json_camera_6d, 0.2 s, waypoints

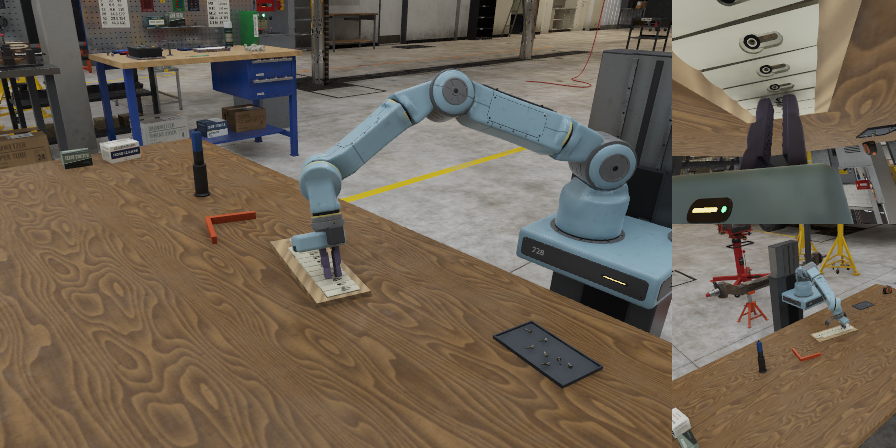R -2 98 1078, 15 99 6, 91 -16 37, 11. Base. Camera 551, 0 -92 -40
{"arm": {"position": [-0.002, 0.098, 1.078], "rotation": [-0.377, 0.005, 0.926, 0.914, -0.159, 0.373], "gripper": 0.011}, "base": [0.000, 0.000, 0.000]}

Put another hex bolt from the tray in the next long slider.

{"arm": {"position": [-0.002, 0.098, 1.078], "rotation": [-0.377, 0.004, 0.926, 0.914, -0.159, 0.373], "gripper": 0.012}, "base": [0.000, 0.000, 0.000]}
